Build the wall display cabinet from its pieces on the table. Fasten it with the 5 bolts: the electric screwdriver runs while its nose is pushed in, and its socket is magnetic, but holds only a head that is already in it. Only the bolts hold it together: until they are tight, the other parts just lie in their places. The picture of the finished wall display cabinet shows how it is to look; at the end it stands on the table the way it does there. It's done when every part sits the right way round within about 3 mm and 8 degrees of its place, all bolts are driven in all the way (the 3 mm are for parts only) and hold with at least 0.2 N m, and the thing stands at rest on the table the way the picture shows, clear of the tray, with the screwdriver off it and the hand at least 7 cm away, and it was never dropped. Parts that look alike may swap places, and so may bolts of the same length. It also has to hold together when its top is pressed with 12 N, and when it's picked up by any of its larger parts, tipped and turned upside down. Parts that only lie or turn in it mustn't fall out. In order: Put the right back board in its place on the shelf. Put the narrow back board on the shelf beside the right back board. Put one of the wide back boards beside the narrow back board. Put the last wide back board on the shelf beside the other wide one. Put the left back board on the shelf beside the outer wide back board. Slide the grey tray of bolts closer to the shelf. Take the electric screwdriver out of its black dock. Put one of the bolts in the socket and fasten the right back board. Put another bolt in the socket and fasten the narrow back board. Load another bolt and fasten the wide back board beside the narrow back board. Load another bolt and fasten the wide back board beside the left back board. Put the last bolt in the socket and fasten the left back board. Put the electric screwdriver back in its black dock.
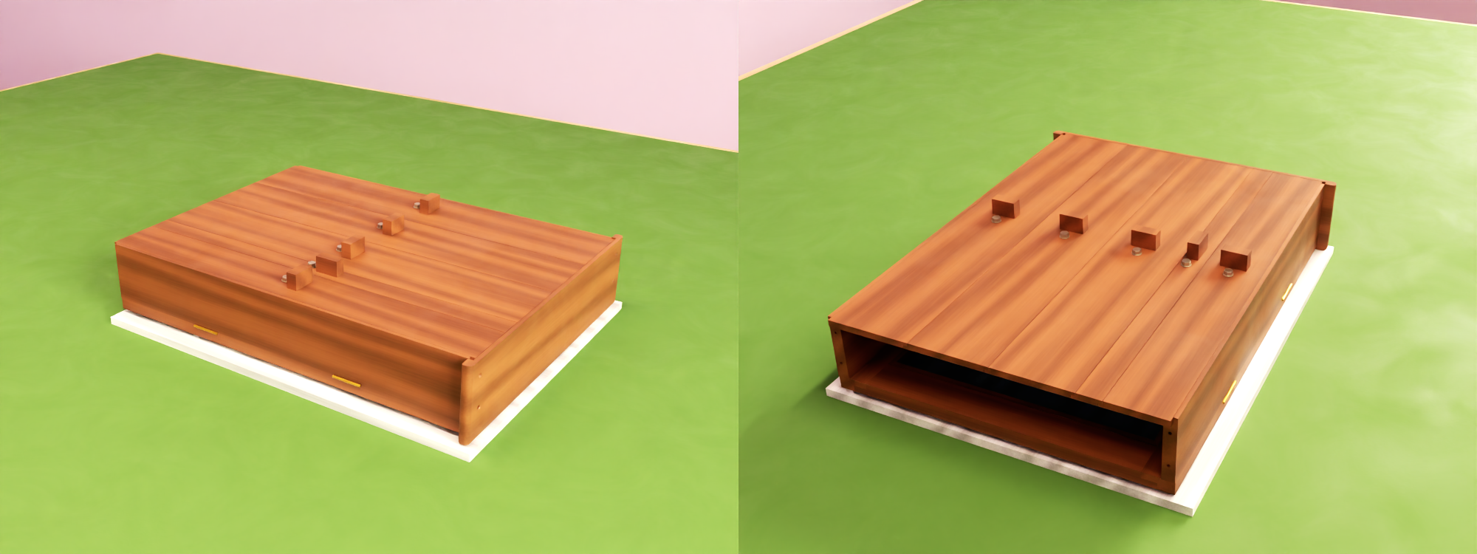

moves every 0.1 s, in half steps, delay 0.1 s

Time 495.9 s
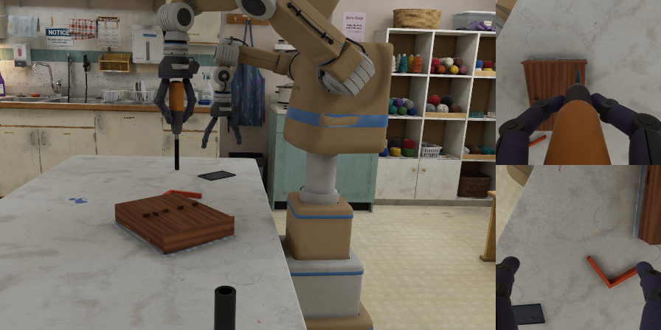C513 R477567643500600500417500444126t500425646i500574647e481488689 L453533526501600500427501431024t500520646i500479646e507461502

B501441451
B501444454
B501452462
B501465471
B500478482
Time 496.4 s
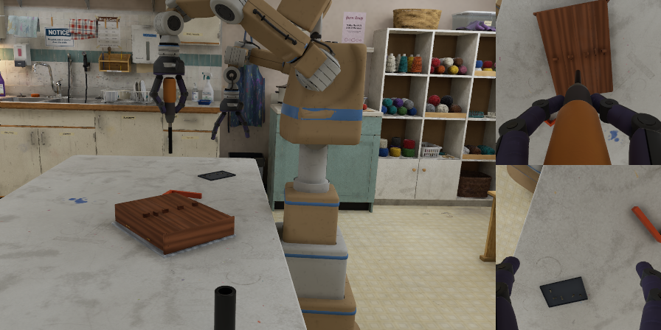C513 R483567685500600499410500457126t500425646i500574647e495488729 L442533573501600500417501444024t500520646i500479646e491461540

hold
hold
hold
hold
hold
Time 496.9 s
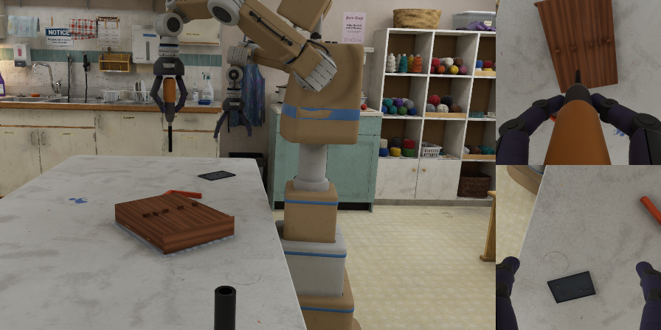C513 R485567688500600500409500459126t500425646i500574647e498488736 L441533577501600500416501445024t500520646i500479646e488461548

hold
L504496499
hold
hold
hold
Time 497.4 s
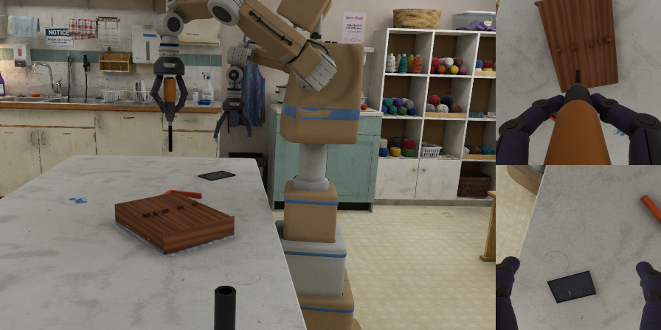C513 R485567689500600500409500459126t500425646i500574647e498488736 L441533578501600500416501445024t500520646i500479646e488461548

Lt500472487
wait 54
R501502504t500506500i500495500
R493510517500504500500e505498509
R483520531498508500500t500512500i500489500e513492518
R475526546498512500500t500511500i500489499e518492526
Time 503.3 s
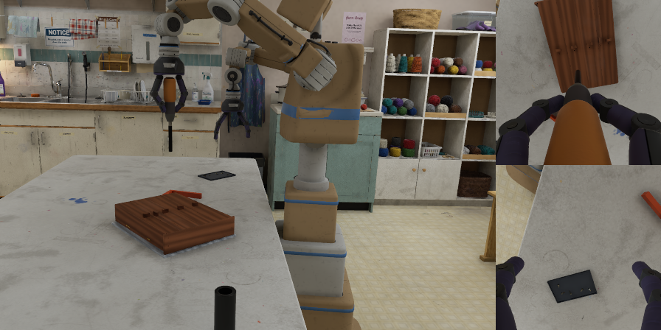C513 R483569691500600500408500461121t500431646i500569647e499488737 L441533578501600500416501445024t500520646i500479646e488461548

R468534557498514500500t500509500i500489499e518494526
R465536562498514500500t500506500i500489500e518498524
R464538566498514500500t500504500i500488500
R466538568498514500500t500505500i500488500
R467540572498514502500t500506500i500488496
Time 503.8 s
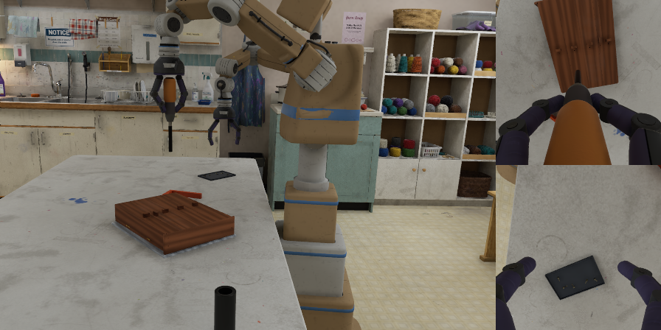C513 R474579707501600498404500473090t500444646i500551647e504488744 L441533578501600500416501445024t500520646i500479646e488461548

R466542570498514502500t500508500i500488491e509526517
R462546571498516500500t500508500i500487485
R462550569498518500500t500508497i500489488
R464556566498518502500t500508494i500490493
R468564556498518502500t500508491i500490498
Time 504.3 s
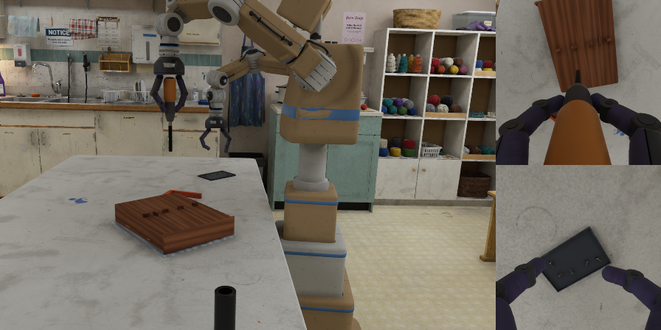C513 R465590724501600495401501485060t500455646i500532633e506496749 L441533578501600500416501445024t500520646i500479646e488461548

R473574545498516502500t500511487i500488499
R479580532500514500500t500511489i500488499
R485574519500512502500t500509493i500494499
R493558509500508502500t500506498i500496500
R498536502500504502500t500505500i500498500
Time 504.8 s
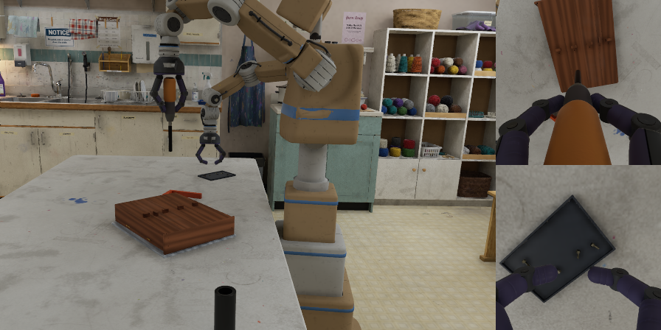C513 R458610736501600494400501499030t500471630i500517630e502510744 L441533578501600500416501445024t500520646i500479646e488461548

Rt500504500
Rt500507500
R504496497
Rt500505500
Rt500504500
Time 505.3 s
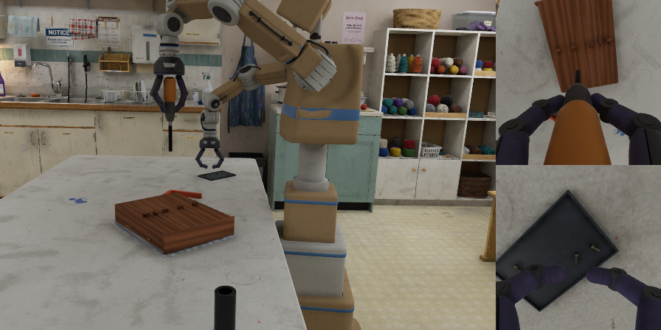C513 R458615736500600494400500501018t500480630i500515630e502514743 L441533578501600500416501445024t500520646i500479646e488461548

Rt500499500i500499500
Rt500502498i500494497
Rt500506496i500488494
Rt500508496i500487493 Li500541475
Rt500500502i500505503
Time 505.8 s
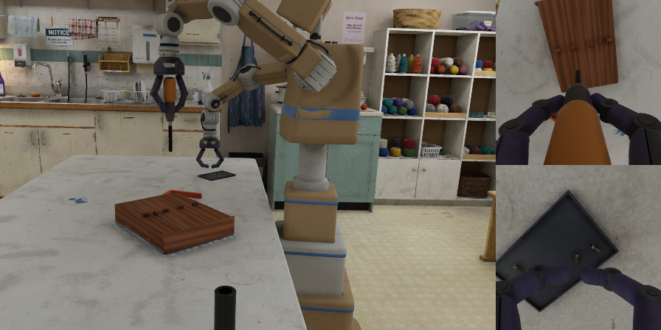C513 R458615736500600494400500501005t500486627i500508627e502514743 L441533578501600500416501445024t500520646i500479646e488461548

Rt500497503
Ri500510505
Rt500499501
hold
hold
hold
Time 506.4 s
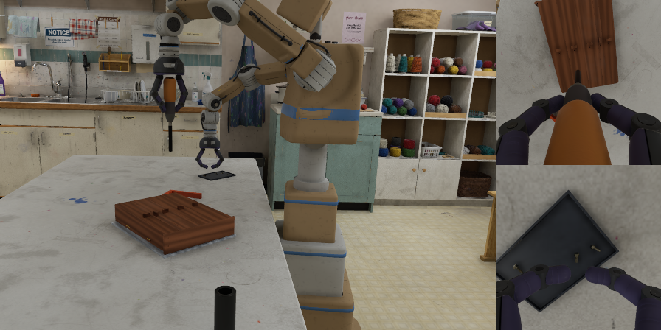C513 R458615736500600494400500501014t500484630i500515631e502514743 L441533578501600500416501445024t500520646i500480646e488461548

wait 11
R502504500
R502518500500498500500
R504526499
R506526499500496500500
R504518501
hold
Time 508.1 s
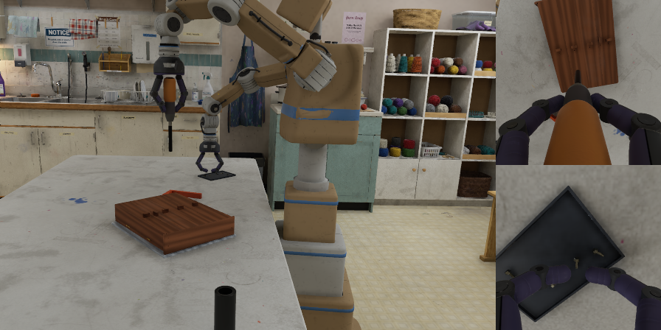C513 R458620736501600494400501499014t500484630i500515631e501517741 L441533578501600500416501445024t500520646i500480646e488461548

hold
hold
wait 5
R504500499
R504504499
R504504497
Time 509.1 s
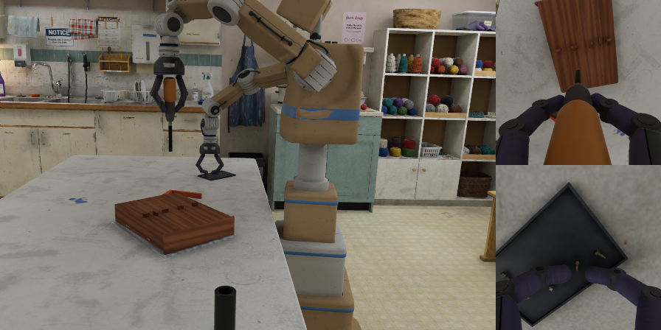C513 R458622737500600494400500499014t500484630i500515631e501519740 L441533578501600500416501445024t500520646i500480646e488461548

R504504497
R504504497
R504504499
R504496499
hold
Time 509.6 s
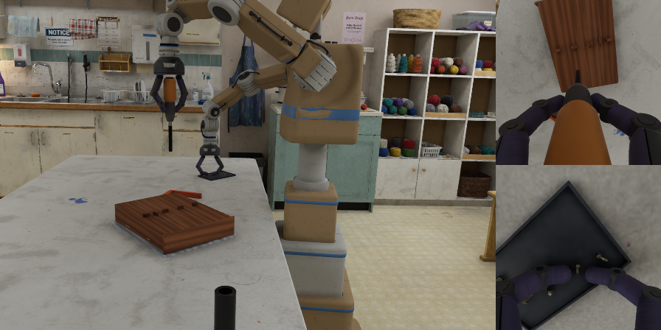C513 R458623737500600494400500499013t500485630i500515630e501520740 L441533578501600500416501445024t500520646i500480646e488461548

hold
hold
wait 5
Rt500504500i500497500
R502500498t500506500i500495500
R504502497
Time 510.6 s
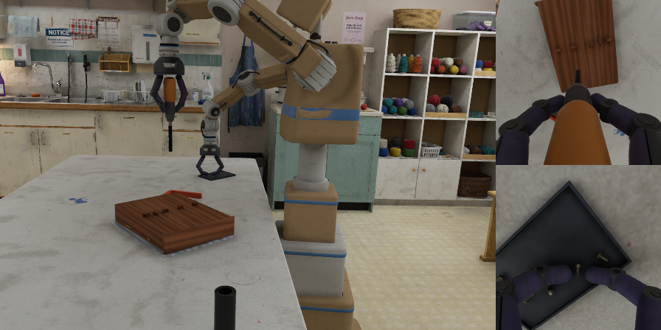C513 R458623737500600494400500499013t500485630i500514630e501520740 L441533578501600500416501445024t500520646i500480646e488461548

Rt500504500i500495500
R506502499i500496501
Rt500503501i500496501
Ri500496501
Rt500503501i500496501
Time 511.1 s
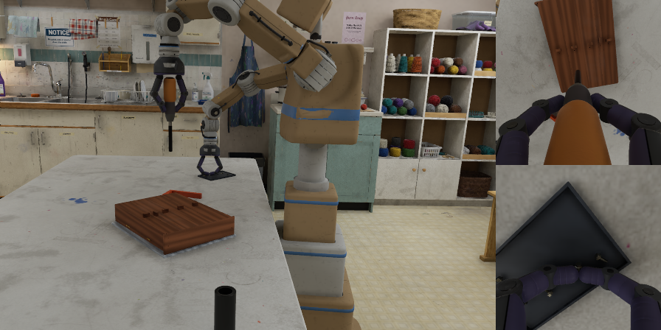C513 R458624736500600494400500499000t500492629i500508630e501520740 L441533578501600500416501445024t500520646i500480646e488461548

Rt500501499i500496498
Rt500501498i500496497
hold
hold
hold
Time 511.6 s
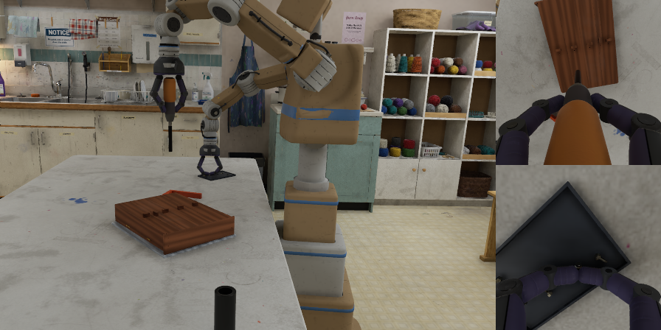C513 R458624736500600494400500499000t500493629i500507629e501520739 L441533578501600500416501445024t500520646i500480646e488461548

Rt500502499i500495498
R504500499500500500500t500503499
Rt500504498i500494497
Ri500493496
Rt500505498i500492496
Rt500505497i500491495
Rt500506497
Ri500490494
Rt500507496i500489494
R506496499i500488493
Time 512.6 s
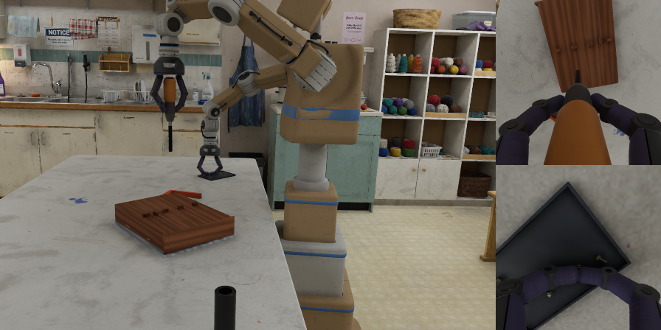C513 R458624736500600494400500499000t500493629i500507629e501520740 L441533578501600500416501445024t500520646i500480646e488461548

R506492501
R504488501
R502482500t500506496i500490494
R504474497t500505497i500491495
R506468499i500492495
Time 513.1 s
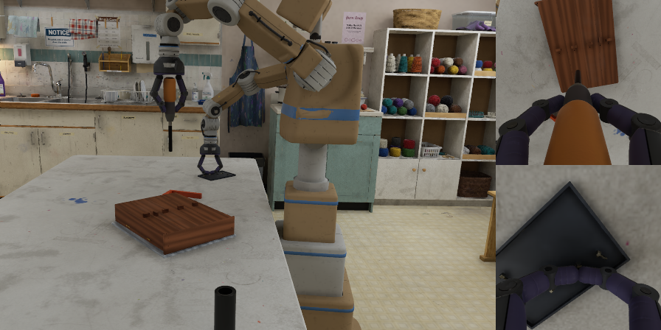C513 R458622737500600494400500499000t500493629i500506630e502519741 L441533578501600500416501445024t500520646i500480646e488461548

R506466501t500504497
R506472501i500493495
Rt500504498i500493496
R504494497
hold
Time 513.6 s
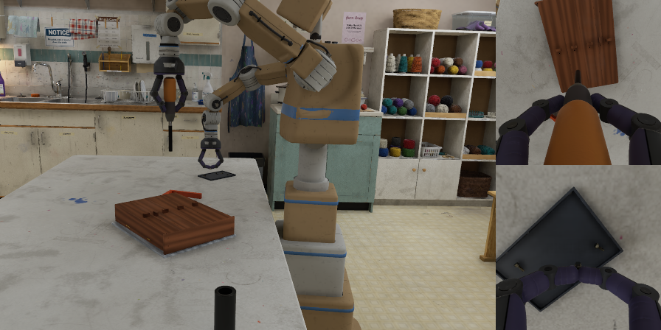C513 R459616737500600494400500499000t500493629i500506630e503514744 L441533578501600500416501445024t500520646i500480646e488461548

Ri500494496
hold
hold
hold
hold
hold
hold
hold
hold
hold
hold
hold
hold
hold
hold
hold
hold
hold
hold
hold
hold
hold
hold
Rt500503498
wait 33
L504496499
R505482495496502501500 L513500508
R507464493492504501500 L525504520t500473487e505494503
R510438486486510500500 L540510538e509486507
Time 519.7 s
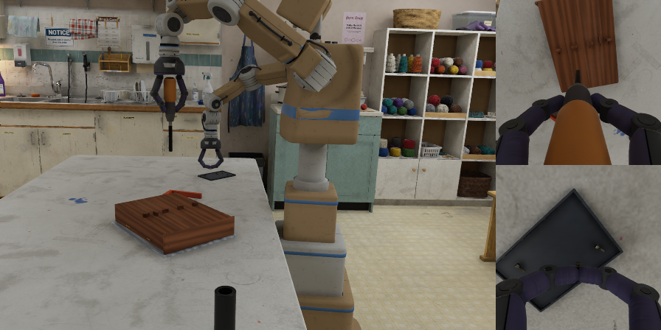C513 R459616737500600493400500499000t500493629i500506630e503514745 L441533578501600500416501445024t500520646i500480646e488461548

R513420478480514501500 L553512553e510482513
R513416468474518502500 L558514558500500500500e506486515
R516428457470518501500 L559514556
R519448440468520501500 L559514554
R525468425466520503500 L559512552
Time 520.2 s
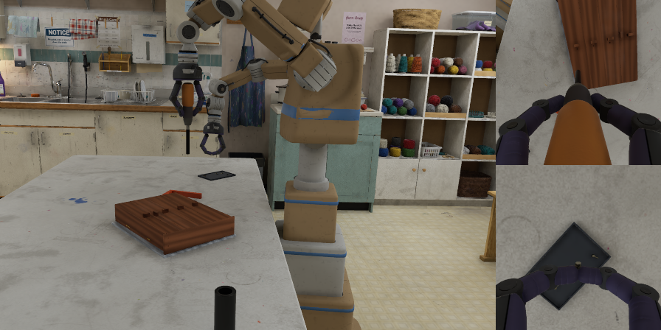C513 R462597730496597475401499512000t500493629i500506630e512505755 L454538592500600499416500445024t500520646i500480646e491458549

R529482413466522505500e541518530 L557512554
R530488404467522507500 L557514556500500498500
R529494400467522509500 L555516556e493502544
R529498400467522511500 L551516553
R529496402467522511500 L545516544
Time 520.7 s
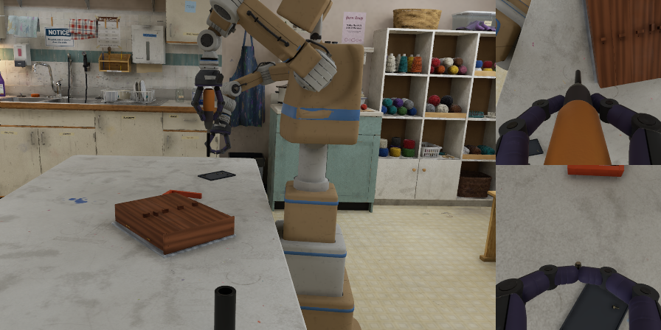C513 R468594710486587452404500529000t500493629i500506630e523510763 L467542605501600499416500445024t500520646i500480646e489458557

R529494402468520513500 L539518532
R533494398468520515500 L532520523
R534494394468522517500 L525524516
R534496396468522517500e508560485 L513522508
R531498398470522517500 L506518501
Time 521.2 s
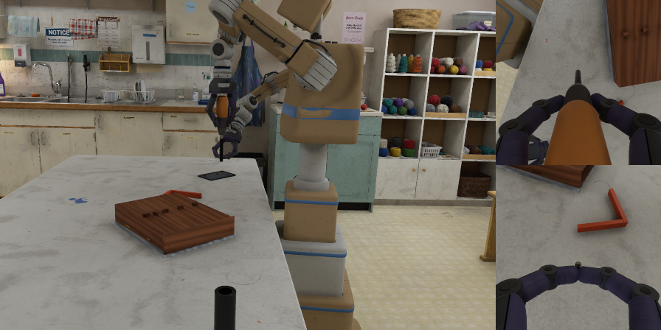C513 R476593681464566434412500548000t500493629i500506630e530522764 L478549616501600499416500445024t500520646i500480646e487461564

R534500396471522519500 L502508498
R537502399473522520500 L502500498
R541502397473522522500
R537500397475522522500e531622410
R535498397475524522500
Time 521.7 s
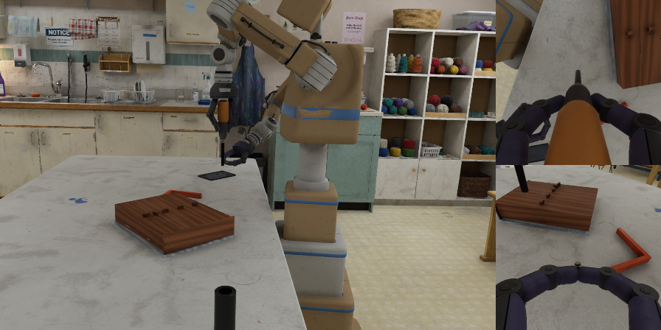C513 R484594654443541429423501563000t500493629i500506630e533546753 L478552616502600499416501445024t500520646i500480646e486463565

R531496400477524524500
R522496404480524525500t500504498i500493496e547586371
R508498408479522523500
R489500415483520521500
R474500425487516518500
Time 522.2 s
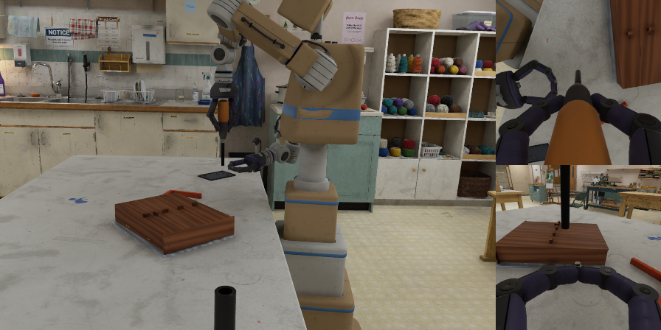C513 R489593628424513436436502577000t500493629i500506630e543570723 L478552616502600499416501445024t500520646i500480646e486463565

R474498447492510511500
R481498471495506507500
R488498486
R493500491
R495500495500502500500
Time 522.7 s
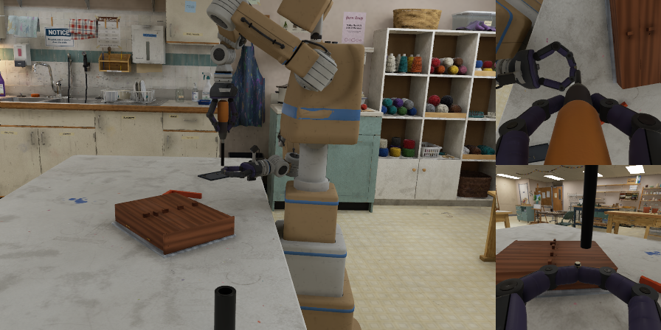C513 R483594616418501443443502582000t500493629i500506630e546574704 L478552616502600499416501445024t500520646i500480646e486463565

R499498496
hold
R502498500
hold
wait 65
L502496500500508500500
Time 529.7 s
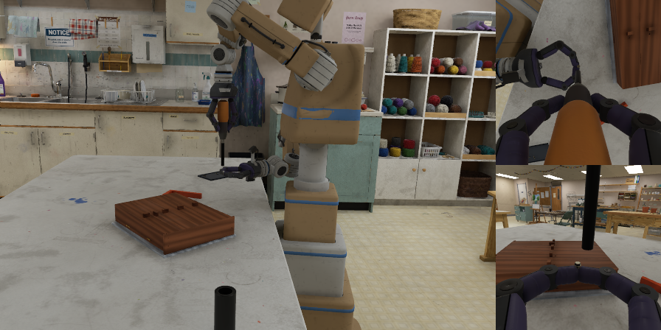C513 R482594615417501444444502583000t500493629i500506630e546574703 L478552616502600499416501445024t500520646i500480646e486463565

L502496500500522500500
L506494499500534502500
L506496501500540502500
L504496501500540500500
L506496499500540500500
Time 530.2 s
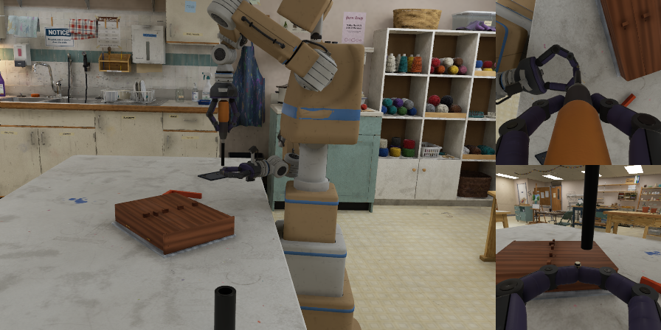C513 R482594615417501444444502583000t500493629i500506630e546574703 L479552616501600499407500464024t500520646i500480646e486463565

L506496499500540500500e509490503
L506496499500540500500
L506496499500538500500
L506496499500538500500
L504496499500540500500
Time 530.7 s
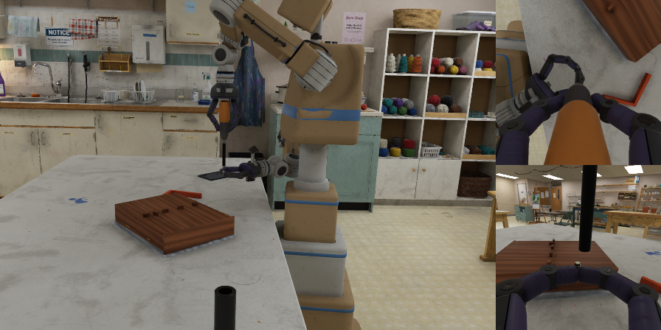C513 R482594615417501444444502583000t500493629i500506630e546574703 L480552616501600499400501500024t500520646i500480646e487461565

Ri500493495 L504496501500540500500
L508496499500538502500
L508496499500540502500
L504494499500538500500
L504494499500538500500
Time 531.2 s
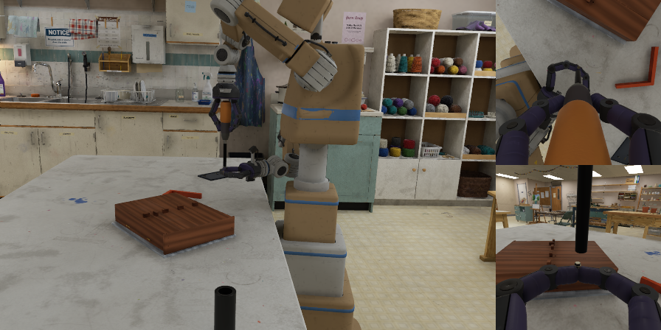C513 R482594615417501444444502583000t500493629i500506630e546574703 L481552616499600499407500536024t500520646i500480646e488460565

L504496499500540500500
L504496499500540500500e507490503
L504494497500538500500
L504494497500538500500
L504496497500538500500
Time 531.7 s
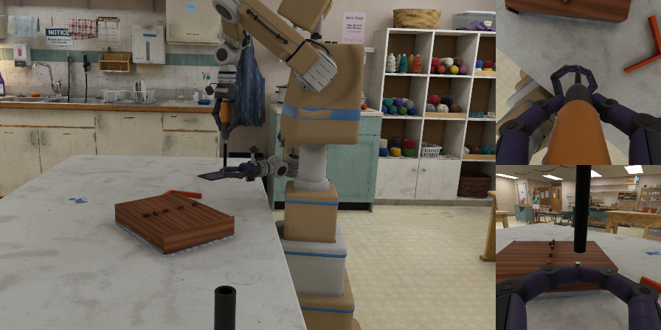C513 R482594615417501444444502583000t500493629i500506630e546574703 L482552616499600499425500567024t500520646i500480646e489458565

L504496497500540500500
L504496497500540500500
L504496497500538500500
L502496500500532500500
L502496500
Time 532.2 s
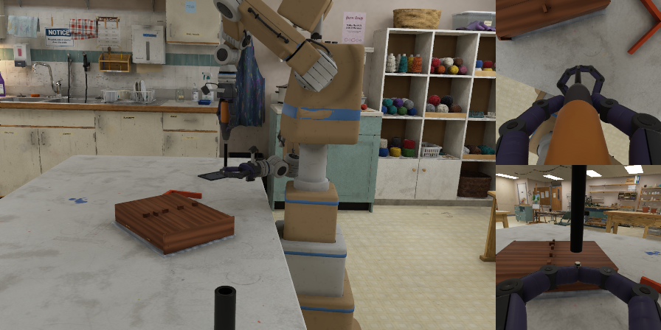C513 R482594615417501444444502583000t500493629i500506630e546574703 L483552615499600500454500589024t500520646i500480646e490457565

hold
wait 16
Rt500503499
hold
hold
hold
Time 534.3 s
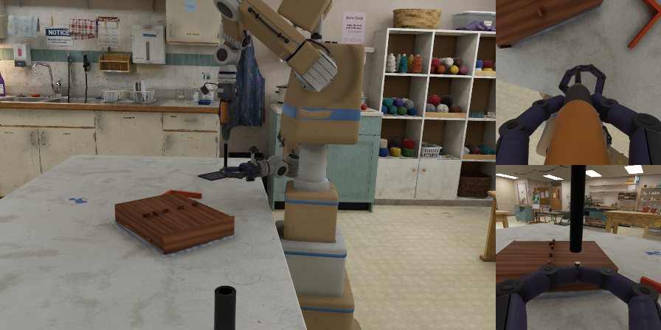C513 R482594615417501444444502583000t500493629i500506630e546574703 L483552615499600500460500592024t500520646i500480646e490457565

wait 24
R502496500
R504494499
R506492499
R508490501
R510488500
R510488502
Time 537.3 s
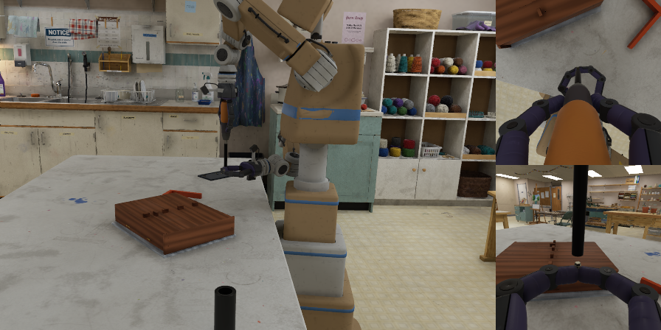C513 R483593615417501444444502583000t500493629i500506630e546574703 L483552615499600500460500592024t500520646i500480646e490457565

R508490501e493500505
R504492501
R502492500
R502492500
hold
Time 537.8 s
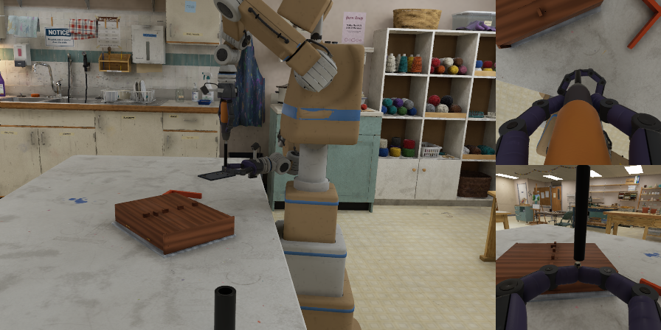C513 R484591615417501444444502583000t500493629i500506630e545574704 L483552615499600500460500592024t500520646i500480646e490457565

R502496500
R502496500
R502494500
hold
R500496502
hold
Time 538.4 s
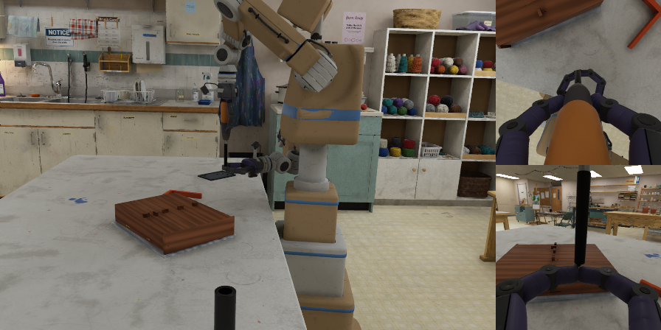C513 R484590615417501444444502583000t500493629i500506630e545574704 L483552615499600500460500592024t500520646i500480646e490457565

hold
hold
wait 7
L504496499500494500500
L504496497500464500500
L502496498500434500500e496504501
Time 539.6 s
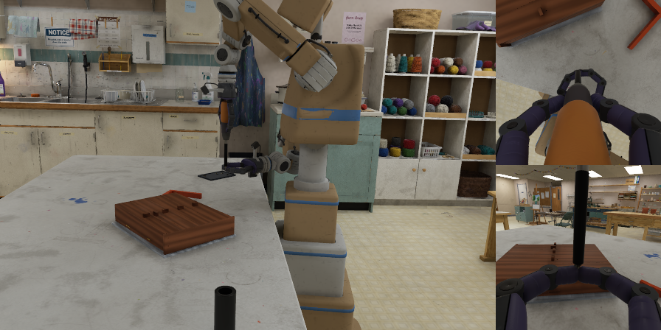C513 R484590615417501444444502583000t500493629i500506630e545574704 L483552615499600500456500590024t500520646i500480646e490457565

L502496500500420500500
L502496500500420500500
L502496502498418500500
L504496501498420500500
L504496499500418500500e496506501
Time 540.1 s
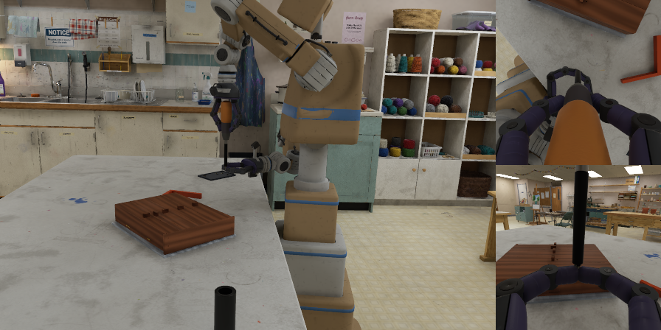C513 R484590615417501444444502583000t500493629i500506630e545574704 L482552615500600499408501539024t500520646i500480646e488459564

L506496499500418502500
L504496497500418500500
L504496499500418500500
R502498500 L502496500500418500500
L500496502498420498500
